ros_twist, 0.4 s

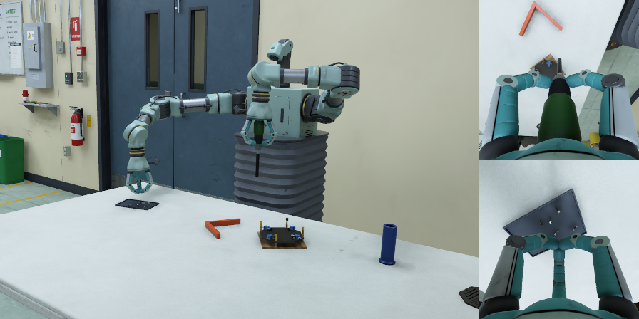R 569 -321 54, 1 10 -99, 63 77 8, 0, tips 0 -8 132, 6 4 132, -7 4 132. L 493 184 298, 1 -2 -100, -81 -58 1, 23, tips 0 20 131, 15 -11 132, -19 -8 132. Base. Camera 1810 1041 538, -80 -57 -18, -58 81 3

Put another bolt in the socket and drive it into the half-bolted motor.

right_twist: {linear: {x: -0.030, y: 0.200, z: 0.037}, angular: {x: 0.53, y: -0.29, z: 1.08}}
right_gripper: {position: 0.001}
right_thumb: {thumb_x: 0.000, thumb_y: 0.000, thumb_z: 0.000}
right_index: {index_x: 0.000, index_y: 0.000, index_z: 0.000}
right_middle: {middle_x: 0.000, middle_y: 0.000, middle_z: 0.000}
left_twist: {linear: {x: 0.000, y: 0.000, z: 0.000}, angular: {x: 0.00, y: 0.00, z: 0.00}}
left_gripper: {position: 0.009}
left_thumb: {thumb_x: 0.000, thumb_y: 0.000, thumb_z: 0.000}
left_index: {index_x: 0.000, index_y: 0.000, index_z: 0.000}
left_middle: {middle_x: 0.000, middle_y: 0.000, middle_z: 0.000}
cmd_vel: {linear: {x: 0.000, y: 0.000}, angular: {z: 0.000}}
